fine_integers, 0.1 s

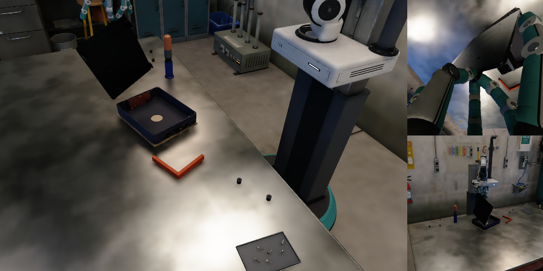R 700 -321 402, 13 -3 -99, -29 95 -6, 2, tips 0 -9 145, 89 -29 145, 6 7 145, -6 7 144, -89 -29 145. Base. Camera 869 767 773, -34 -68 -65, -91 42 2
70023,-32146,40202,-4512,29856,-671,187,0,-902,14503,8927,-2928,14480,562,677,14454,-587,680,14441,-8913,-2905,14530,0,0,0

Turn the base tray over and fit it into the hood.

70012,-32132,40397,-4511,29845,-682,29,0,1087,13097,8931,-2952,14541,-323,-434,13555,372,-625,13340,-8903,-2909,14537,-1,14,-1
